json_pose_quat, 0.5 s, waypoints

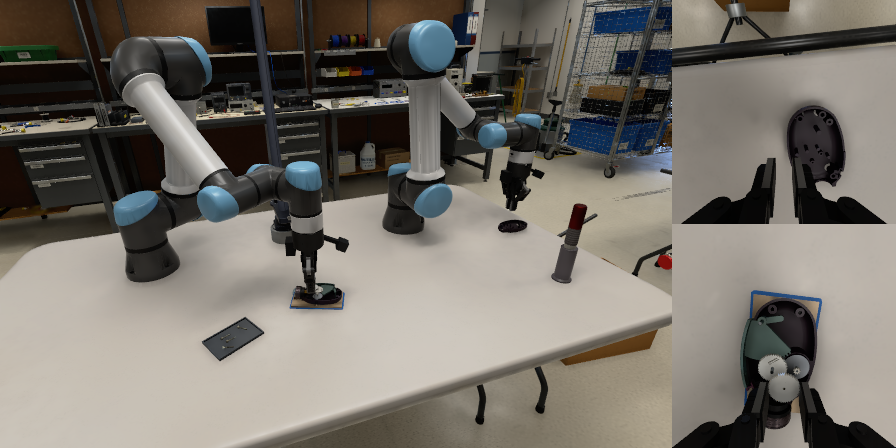R 387 -1 66, -1 -1 -100, 97 -25 -1, 26. L 187 770 83, 0 -2 -100, 100 -10 0, 14. Camera 1144 -149 581, -87 25 -43, 30 95 -4
{"right": {"position": [0.387, -0.001, 0.066], "rotation": [0.000, -0.792, -0.611, 0.006], "gripper": 0.026}, "left": {"position": [0.187, 0.770, 0.083], "rotation": [0.007, 0.740, 0.672, -0.007], "gripper": 0.014}}

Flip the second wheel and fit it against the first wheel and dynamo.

{"right": {"position": [0.387, -0.001, 0.060], "gripper": 0.016}}
